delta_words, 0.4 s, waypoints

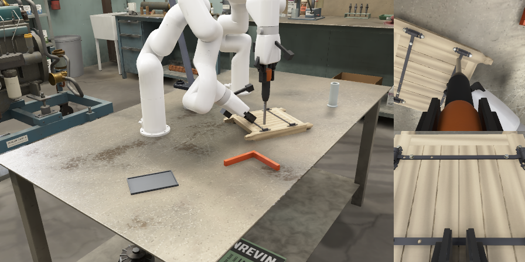R 196 538 1388, 71 66 27, 35 0 -94, 14. L 248 347 1320, 1 100 -3, -74 -2 -67, 37. Camera 596, -1 39 92, 100 3 0

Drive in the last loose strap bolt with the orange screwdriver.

R left 1 down 5 tipleft 1 open 1 L left 3 away 1 tipaway 0 close 37
